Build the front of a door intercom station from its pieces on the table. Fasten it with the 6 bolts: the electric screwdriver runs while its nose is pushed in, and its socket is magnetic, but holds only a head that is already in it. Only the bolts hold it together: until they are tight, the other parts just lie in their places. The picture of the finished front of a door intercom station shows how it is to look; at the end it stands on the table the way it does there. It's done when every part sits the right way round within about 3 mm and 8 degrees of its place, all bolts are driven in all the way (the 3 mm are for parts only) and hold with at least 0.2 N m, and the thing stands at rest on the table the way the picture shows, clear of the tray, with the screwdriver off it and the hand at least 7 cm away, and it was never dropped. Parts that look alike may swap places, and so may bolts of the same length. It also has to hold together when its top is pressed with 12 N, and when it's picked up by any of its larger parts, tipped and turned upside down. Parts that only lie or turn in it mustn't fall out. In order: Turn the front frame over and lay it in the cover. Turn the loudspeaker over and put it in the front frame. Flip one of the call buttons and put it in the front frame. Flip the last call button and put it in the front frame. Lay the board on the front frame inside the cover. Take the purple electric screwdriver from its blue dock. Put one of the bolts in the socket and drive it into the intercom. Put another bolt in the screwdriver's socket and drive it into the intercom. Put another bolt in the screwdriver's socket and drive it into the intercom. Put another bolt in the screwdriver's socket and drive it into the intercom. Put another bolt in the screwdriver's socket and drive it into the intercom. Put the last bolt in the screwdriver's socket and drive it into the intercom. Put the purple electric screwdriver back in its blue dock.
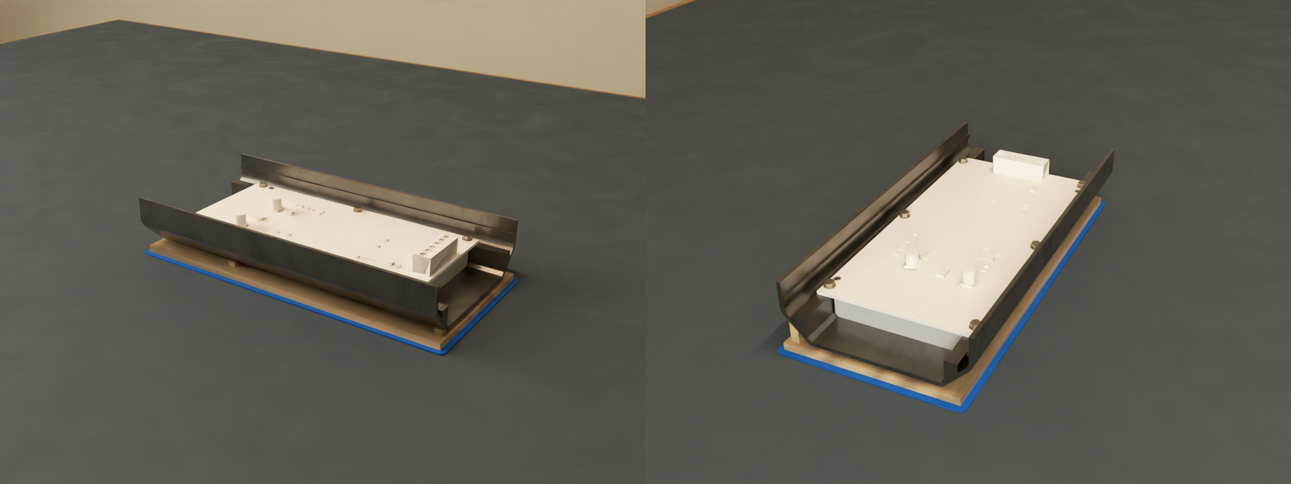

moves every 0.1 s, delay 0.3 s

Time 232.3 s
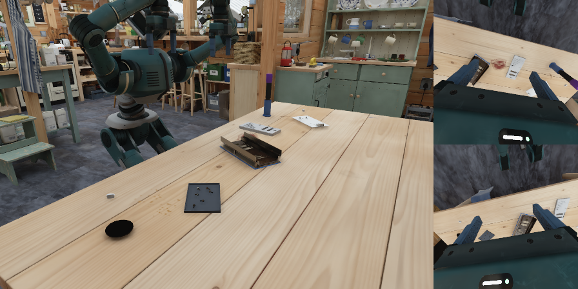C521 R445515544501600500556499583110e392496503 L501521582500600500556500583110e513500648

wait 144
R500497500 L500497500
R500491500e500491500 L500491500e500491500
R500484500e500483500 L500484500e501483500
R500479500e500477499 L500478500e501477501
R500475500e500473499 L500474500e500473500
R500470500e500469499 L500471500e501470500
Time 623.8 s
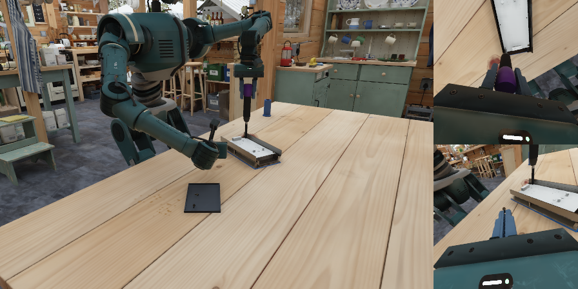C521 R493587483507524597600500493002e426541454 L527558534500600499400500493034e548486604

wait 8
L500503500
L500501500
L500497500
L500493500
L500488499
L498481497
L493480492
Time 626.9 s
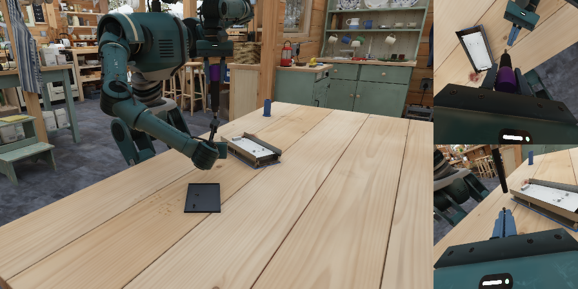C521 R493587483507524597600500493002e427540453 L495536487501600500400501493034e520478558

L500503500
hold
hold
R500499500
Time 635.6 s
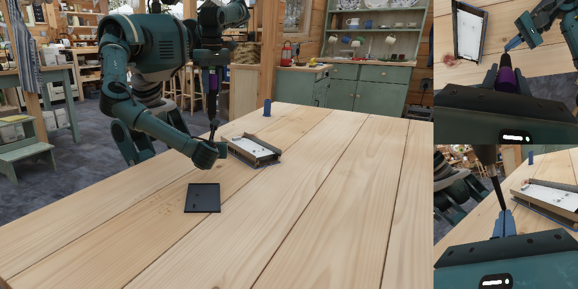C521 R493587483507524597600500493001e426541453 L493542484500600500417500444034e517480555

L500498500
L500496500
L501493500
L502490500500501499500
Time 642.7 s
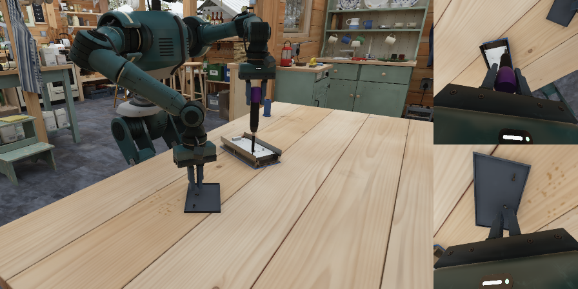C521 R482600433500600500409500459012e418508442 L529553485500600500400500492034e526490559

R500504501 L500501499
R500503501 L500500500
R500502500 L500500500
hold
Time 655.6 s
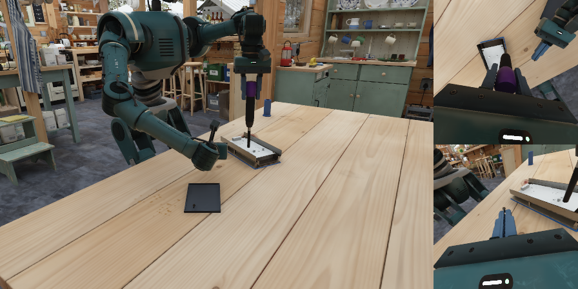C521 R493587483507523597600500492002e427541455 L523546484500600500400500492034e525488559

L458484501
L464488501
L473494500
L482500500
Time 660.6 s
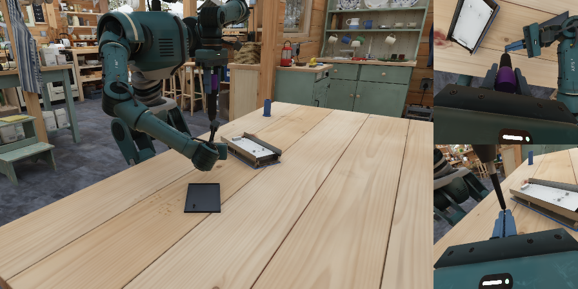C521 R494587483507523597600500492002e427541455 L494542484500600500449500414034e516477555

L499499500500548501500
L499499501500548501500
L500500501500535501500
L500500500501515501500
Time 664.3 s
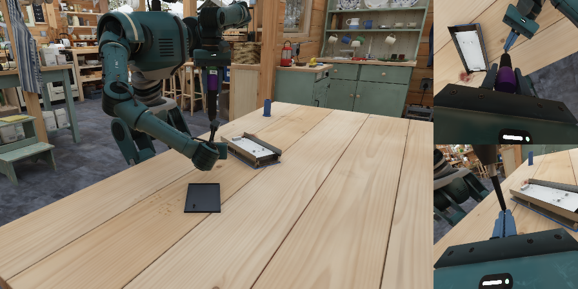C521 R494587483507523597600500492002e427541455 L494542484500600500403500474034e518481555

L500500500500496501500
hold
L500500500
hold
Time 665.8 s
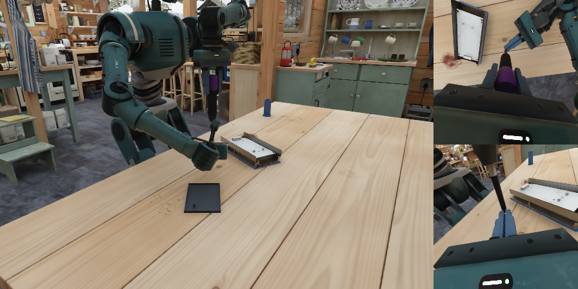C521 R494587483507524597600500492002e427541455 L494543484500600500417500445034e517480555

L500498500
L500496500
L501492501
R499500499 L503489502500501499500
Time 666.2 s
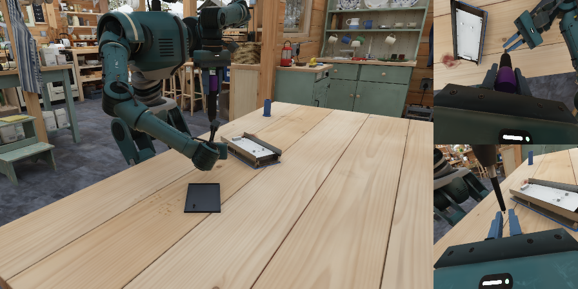C521 R494587483507524597600500492014e427541455 L494543484499600500417499445034e517480555

R499499496 L508489505500502500500
R498499489498500500500 L515491510500505500500
R498499480494500500500 L523494516500508500500
R497500472488500501500 L530500523500510500500
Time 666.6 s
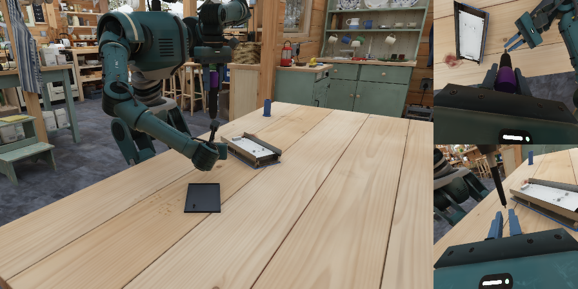C521 R493587483507523597600500493014e427541455 L495540484500600500416500445034e518479555

R496502465482499501503 L535505527500512500500
R493505457476499502500e496475488 L538507530500513500500
R491508453472500502496 L538508530500513500500
R490508450469500502500 L539508529501513500500
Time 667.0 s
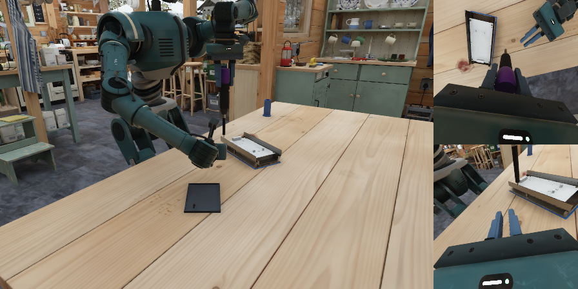C521 R492587473507536593600500493014e428538453 L506539492500600499410500457034e525477563

R489508449468499502500 L539508527501513500500
R490508449468499502500 L538507525500512500500e516504529
R490507450468499502500 L532509523500511500500
R491506449468499502500 L526512519500509500500
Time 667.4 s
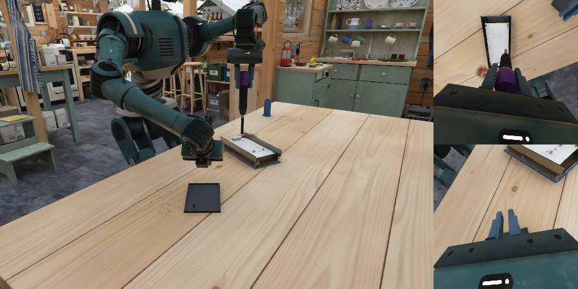C521 R489590452505572569600499494012e424527448 L523543505500600500403500476034e537479577

R492506451470499501500 L518514513500506500500
R494507458474499501500 L510512507500503500500
R495508467479500501500 L504509503
R496510479486500501500 L501506501
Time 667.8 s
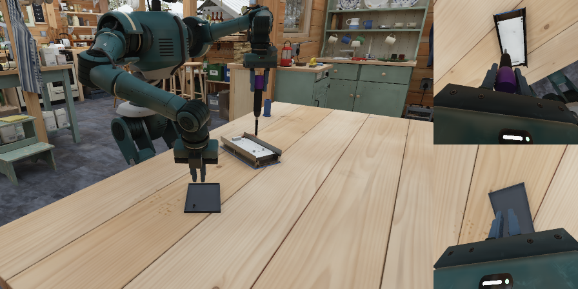C521 R485593430502596528600499496012e419519444 L536548515500600499400500491034e543482588

R497510487492500501500e501498500 L500504500
R498508495
R500505499499500500500
hold
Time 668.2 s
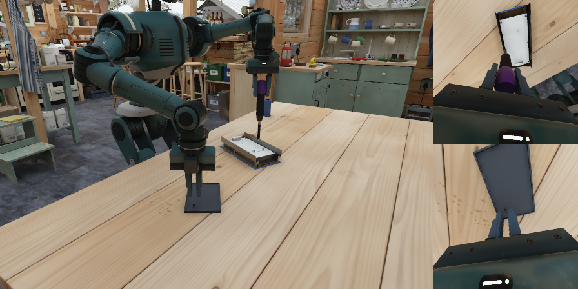C521 R483597418500600501600500496012e417517444 L538552516500600499400500493034e545485590

hold
hold
hold
hold
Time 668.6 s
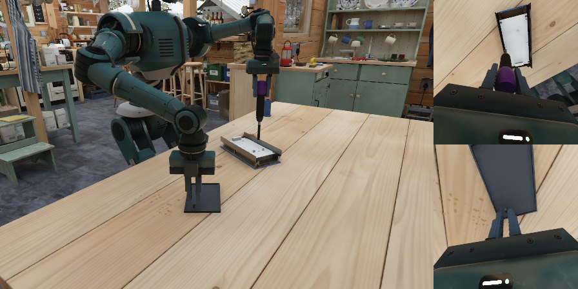C521 R483599417500600500600500496012e418517444 L538552516500600499400500492034e545485590

hold
hold
hold
hold
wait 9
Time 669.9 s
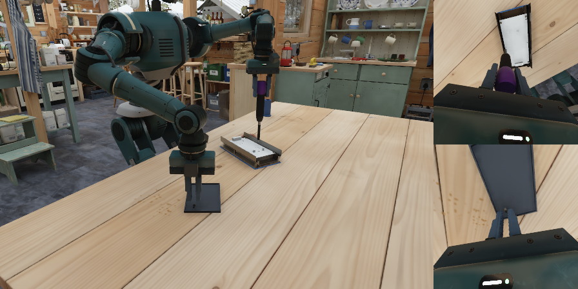C521 R483599417500600500600500496012e418517444 L538552516500600499400500492034e545485590

hold
hold
hold
hold
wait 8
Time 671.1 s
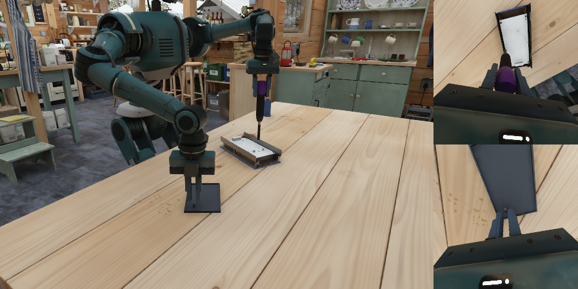C521 R483599417500600500600500496012e418517444 L538552516500600499400500492034e545485590

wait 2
R500502500 L500499499
R500504500500499500500 L500500498
R500506500 L500501497
R499507500500499500500 L501502497
R499507500 L501502497
R500507500500499500500 L500502498
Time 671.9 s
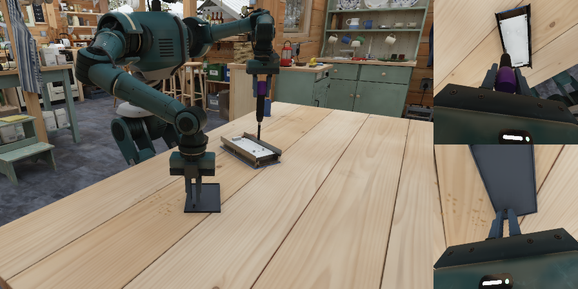C521 R483600417500600500600500497012e418518444 L538553515500600499400500492034e545485590

R500506501 L500502499
R500505501 L500502500
hold
R500501500
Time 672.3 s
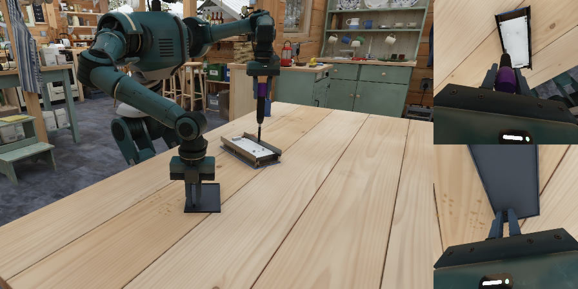C521 R482603417500600500600500499012e419519444 L538554514500600499400500492034e544486588

R500500500500500500488
L500499500
R500500500
hold
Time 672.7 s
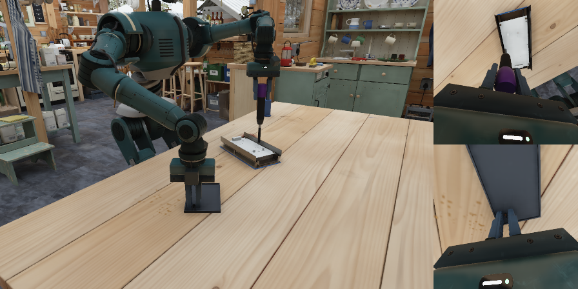C521 R482604417500600500600500499012e419520444 L538555514500600499400500492034e544487588

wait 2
L500500500
hold
R501499501 L500500500
R501499502 L499500500
R502500503
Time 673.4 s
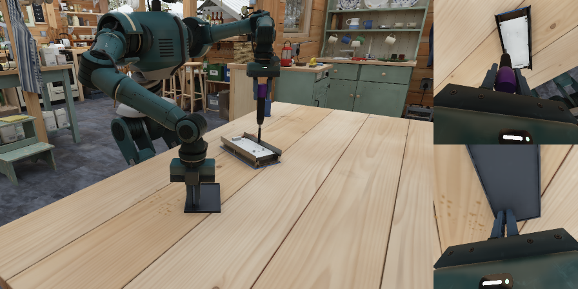C521 R482604417500600500600500499006e420520444 L538555514500600499400500492034e544487588

R502500502 L500500500
R502501502
hold
hold
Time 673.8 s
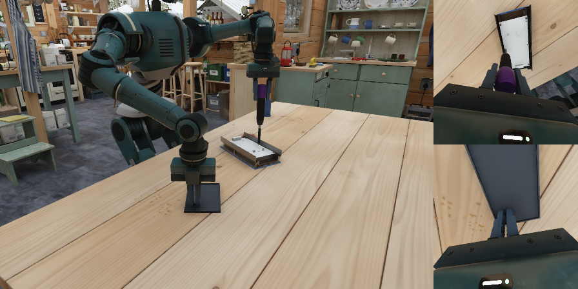C521 R483604418500600500600500498006e420520444 L538555514500600500400500492034e544487588

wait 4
R500500500500500500514
R500500500500500500506
hold
hold
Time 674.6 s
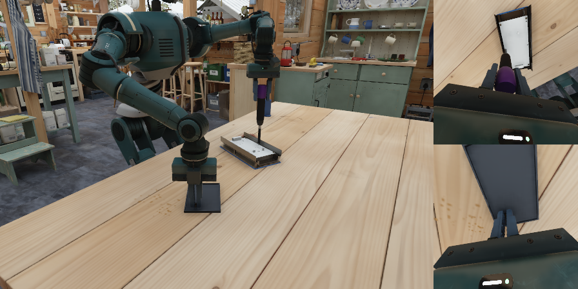C521 R484604419500600500600500499006e420520444 L538555514500600499400500492034e544487588

hold
R499499500
R499498500500500500497 L500500499
R500496499 L500502500
R500493498 L500503500
R500491497 L500503500
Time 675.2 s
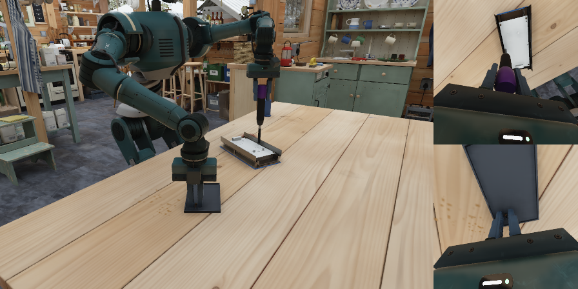C521 R483604419500600500600500499012e420520444 L538555514500600499400500492034e544487588

R500491496 L500504500
R500493495 L500506500
R500495494 L500506500
R500497496 L500506500
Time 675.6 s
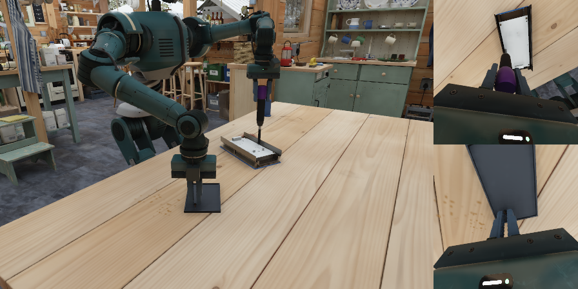C521 R483601418500600500600500498008e419519444 L538556514500600500400500492034e544488588

L500507500
hold
hold
hold
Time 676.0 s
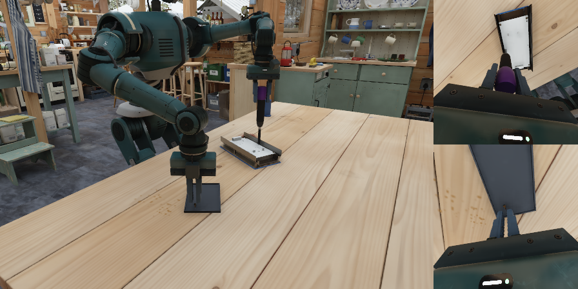C521 R483599416500600500600500499008e419518444 L538557514500600500400500492034e544488588

hold
L499506500
hold
hold
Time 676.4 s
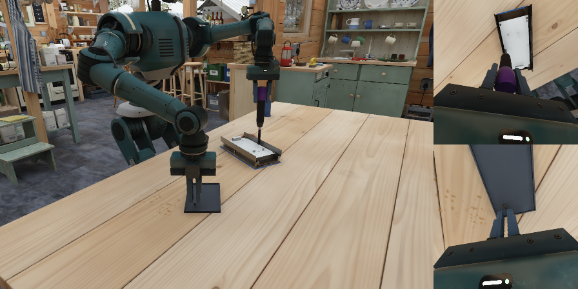C521 R483599416500600500600500499008e419518444 L538557514500600500400500492034e544488588

L500506500
hold
hold
hold
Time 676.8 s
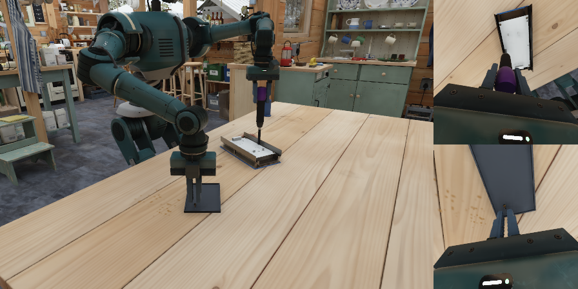C521 R483599416500600500600500499008e419518444 L538558514500600500400500492034e544488588

hold
hold
hold
hold
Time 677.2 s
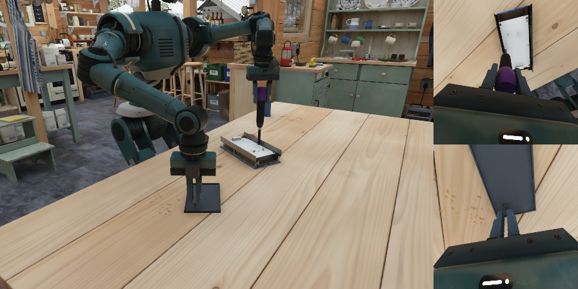C521 R483599416500600500600500499008e419518444 L538558514500600500400500492034e544488588

hold
hold
hold
hold
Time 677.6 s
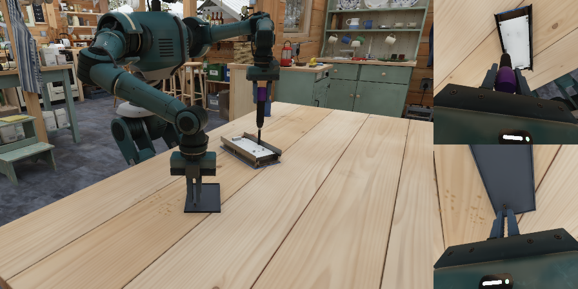C521 R483599416500600500600500499008e419518444 L538558514500600500400500492034e544488588

hold
hold
hold
hold
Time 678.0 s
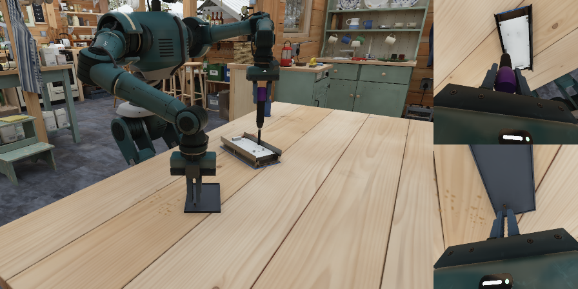C521 R483599416500600500600500499008e419518444 L538558514500600500400500492034e544488588

hold
hold
hold
hold
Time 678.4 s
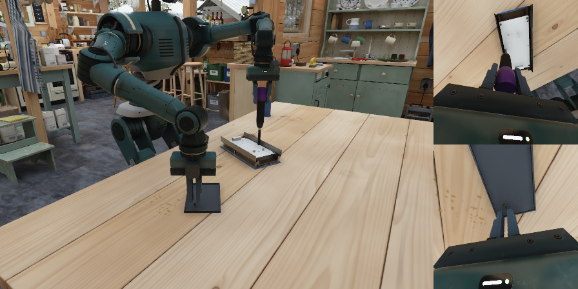C521 R483599416500600500600500499008e419518444 L538558514500600500400500492034e544488588

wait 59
R500501500500499500500 L500504500
R500502500500498500500 L500503500
R500504500500497500500 L500500500
R501507499500496500500 L500497501
R501509499500496500500 L499493501
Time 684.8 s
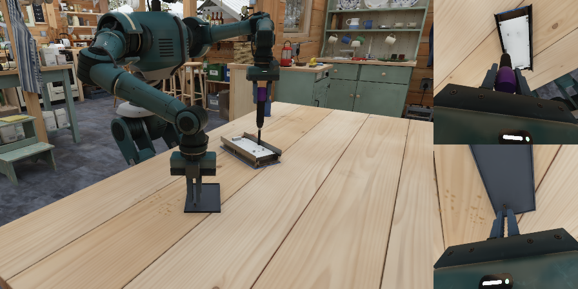C521 R483599416500600500600500499008e419518444 L538558514500600500400500492034e544488588

R500508500500497500500 L499487500
R499507500500498500500 L496480497
R500506500 L491478493
R500505500 L484477488500500499500
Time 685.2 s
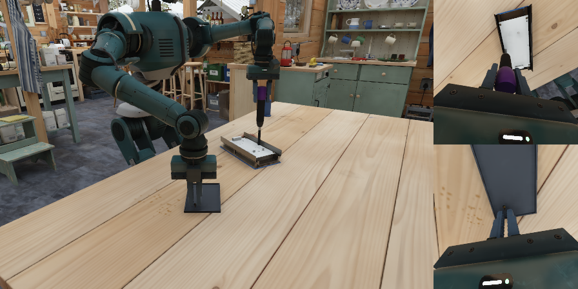C521 R484602416500600500600500504008e420519444 L538557514500600499400500492034e545488588

L476477484e489484484
R499501499500500500492 L469478479499499499500
L463480475
L460482474
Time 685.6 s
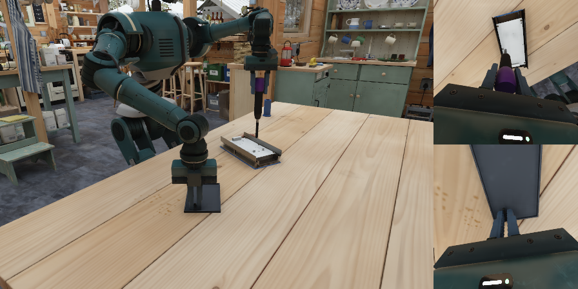C521 R483604416500600500600500506008e421520445 L534548511500600499400500492034e543483586

L459481474499500500500
L459481474
L459481474500501500500
L461483475
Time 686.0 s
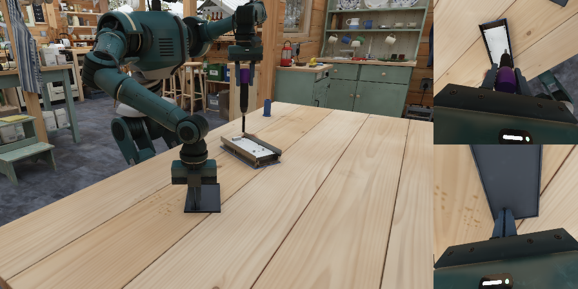C521 R483604415500600500600500506002e421520445 L519539501501600499400501492034e535478575

L466485479500500501500
L475488485500500501500
L484492489
L491496493
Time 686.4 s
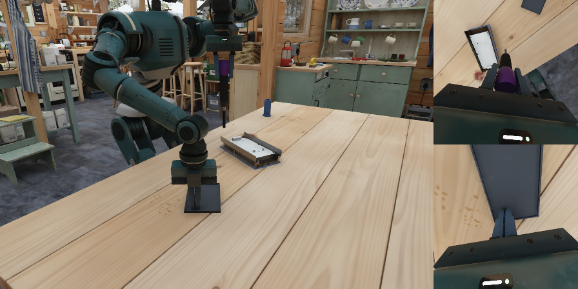C521 R483604415500600500600500506002e421520445 L501531490501600499400501492034e523475562

hold
hold
hold
L500499500501500500500
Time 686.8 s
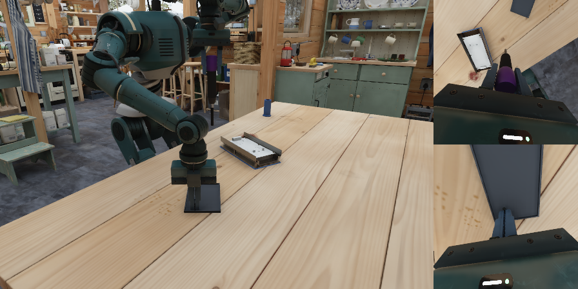C521 R483604415500600500600500506002e421520445 L493528484500600499400500492034e516474556

hold
hold
hold
hold
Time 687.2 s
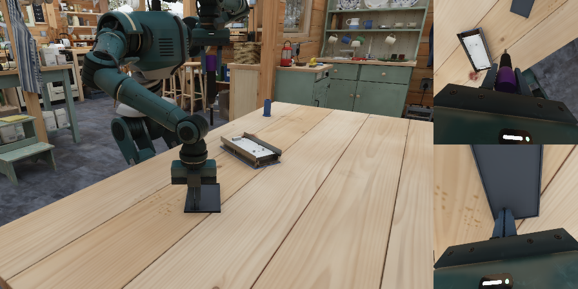C521 R483604415500600500600500506002e421520445 L493528484500600499400500492034e516474556

R500500500
R500497500
R500494502501500500500
R501490507503500499500
R503487514507501499500
R504486525514501500500
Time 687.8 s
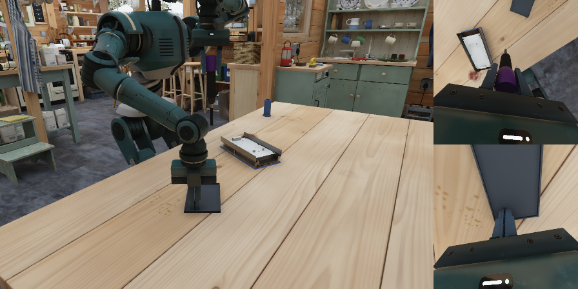C521 R483604416500600500600500506002e421520445 L493528484500600500400500492034e516474556

R506487537520501500500
R507489548525502500500
R508490555529503500500
R509491556531503500500
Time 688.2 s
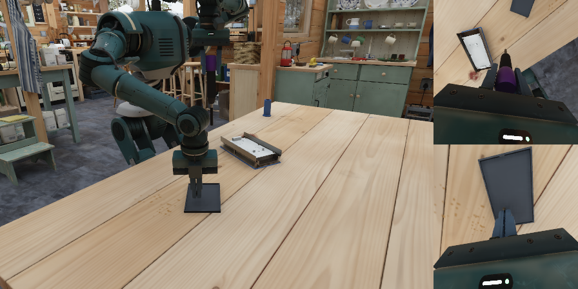C521 R484598424501599515600499505002e420519444 L493528484500600500400500492034e516474556

R509491556531502500500
R508490556531502500500
R508489555531503499500
R507488554531503499500
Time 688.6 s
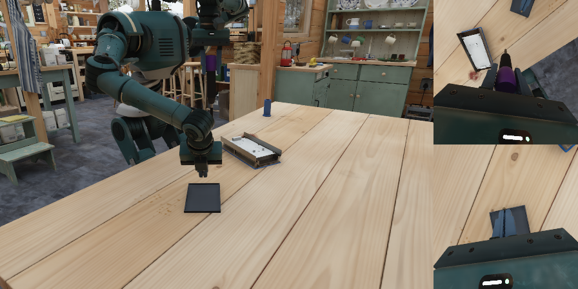C521 R488594447502583556600498500002e422523446 L493528484500600500400500492034e516474556

R507488550529503500500
R506490541525502500500
R505492530520501500500
R503495521514501500500e504509506
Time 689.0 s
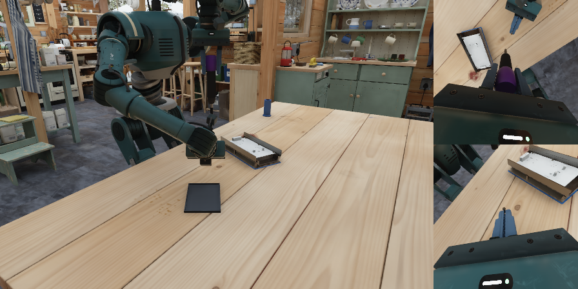C521 R491589471505549587600498495002e425532449 L493528484500600500400500492034e516474556

R502497513508501500500
R501499506
hold
hold
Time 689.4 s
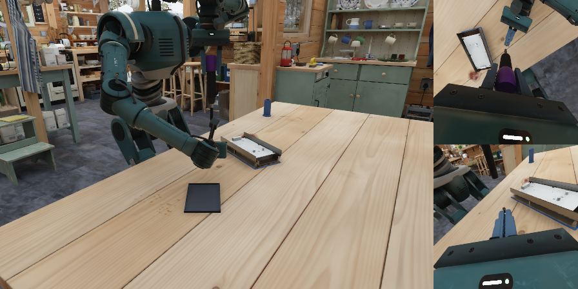C521 R493586482507525597600500493002e427539453 L493528484500600500400500492034e516474556

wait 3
L500502500
L500506499
L501512499
L501516500
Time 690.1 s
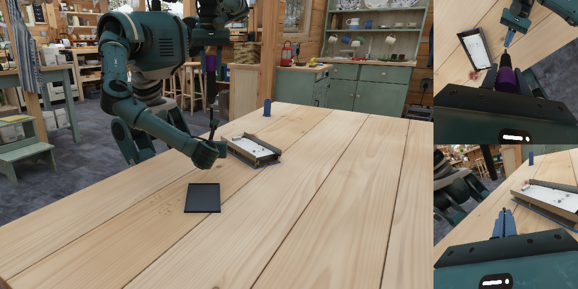C521 R493586483507523597600500493002e427539454 L493528484500600500400500492034e516474556

L500517500
L500515500
L500510500
L500505500
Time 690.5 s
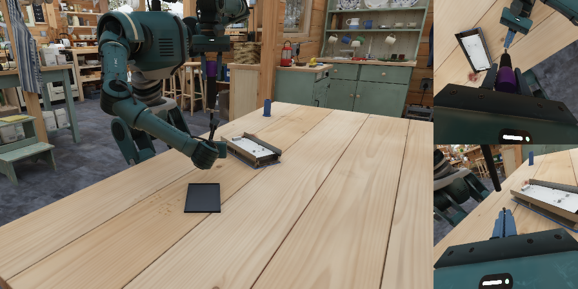C521 R493586483507524597600500493002e427539454 L493533484500600500400500493034e517477555

hold
L500500500
hold
hold
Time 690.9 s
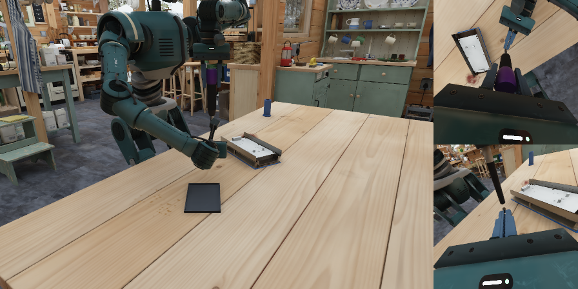C521 R493586483507524597600500493002e427539454 L493538484500600500400500492034e517479555

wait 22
L500500501
L500501501
R500499500 L500503500
L499504500
L499504500
